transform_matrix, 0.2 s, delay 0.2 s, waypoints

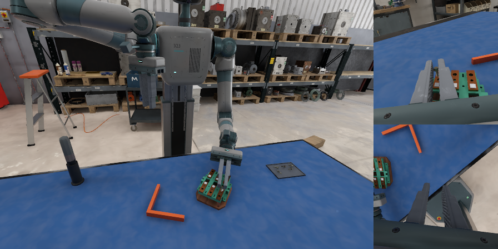R 456 -230 338, 0 1 -100, -77 -64 0, 24. L 661 7 87, 84 -49 -21, -50 -86 1, 11. Base. Camera 1069 -253 551, -86 24 -44, 25 97 4
right matrix: 0.642 -0.767 -0.002 0.456 -0.767 -0.642 0.006 -0.230 -0.006 -0.002 -1.000 0.338; gripper: 0.024
left matrix: 0.185 -0.502 0.845 0.661 -0.100 -0.865 -0.492 0.007 0.978 0.006 -0.210 0.087; gripper: 0.011
base: 0.000 0.000 0.000

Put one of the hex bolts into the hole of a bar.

right matrix: 0.642 -0.766 -0.002 0.456 -0.766 -0.642 0.005 -0.229 -0.006 -0.002 -1.000 0.338
left matrix: 0.177 -0.502 0.847 0.661 -0.101 -0.865 -0.492 0.007 0.979 0.002 -0.204 0.076; gripper: 0.000
base: 0.000 0.000 0.001
